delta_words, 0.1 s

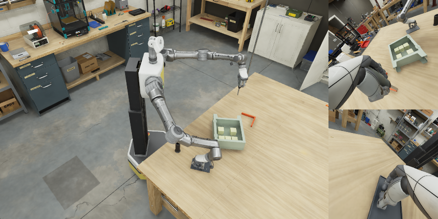R 241 1548 1016, 0 100 0, -92 0 40, 1, tips 18 38 122, 19 63 123, 7 47 80, -11 44 71. L 651 1235 1654, 1 100 7, -18 -7 98, 21, tips 16 -31 133, 26 -68 134, 7 -70 134, -11 -46 60. Base. Camera 1554, -1 68 74, 100 1 0

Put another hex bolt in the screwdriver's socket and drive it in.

R down 2 tipaway 0 close 1t500502500i500499500m500500500r500500500 L up 1 close 15t492466485i497513496m499518491r500501500 B500500500
